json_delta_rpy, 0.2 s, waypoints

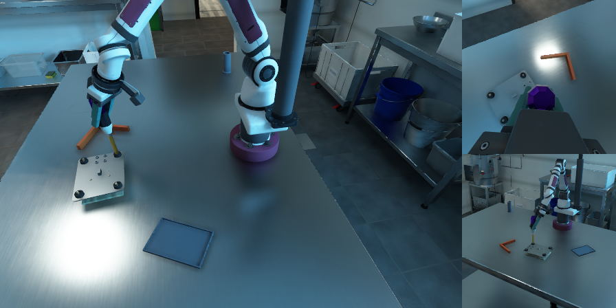R 457 -4 175, 43 -27 -86, -54 -84 0, 33. Camera 218 646 588, -15 -72 -68, -98 20 0

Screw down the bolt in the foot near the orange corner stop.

{"arm": {"position": {"x": 0.0, "y": 0.1, "z": -0.5}, "rotation": {"roll": 0.1, "pitch": 0.1, "yaw": 0.0}, "grip": 0.29}}
